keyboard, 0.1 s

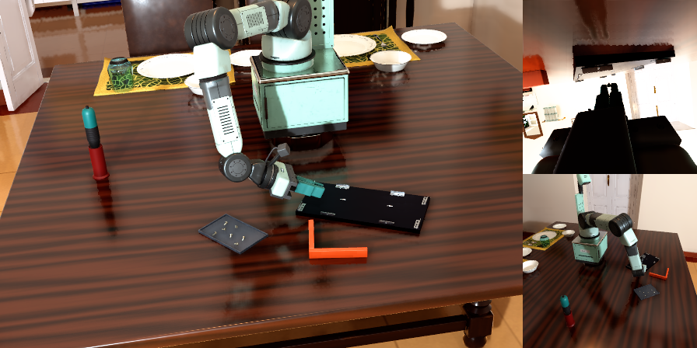R 84 894 1498, 90 43 10, -11 0 99, 6. Camera 947, -3 49 87, 100 6 0

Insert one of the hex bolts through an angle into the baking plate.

> a7 r2 e5 j9 x6
